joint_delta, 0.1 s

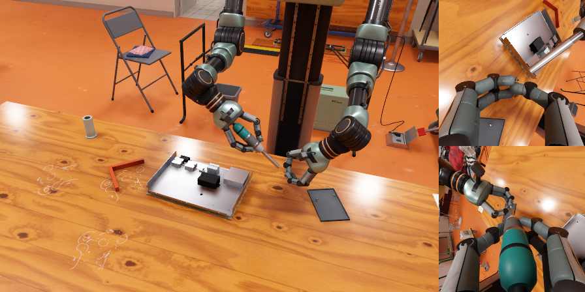R joints 19 -2 71 48 -88 61, 531 -43 248, 4 76 -65, 49 -58 -65, 18, tips 0 -18 145, 12 20 146, -12 15 146. L joints 26 -2 50 38 -79 38, 537 66 157, -1 -63 -78, -69 -56 46, 0, tips 0 5 128, 12 -4 130, -12 -4 130. Torso joints 932. Base. Camera 1380 127 827, -78 -26 -57, -32 95 2

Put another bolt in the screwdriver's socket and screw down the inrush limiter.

R500499499499501500485t500524489i500475489m500484493 L502501497508500529500t500498499i500501499m500501500 B500500500
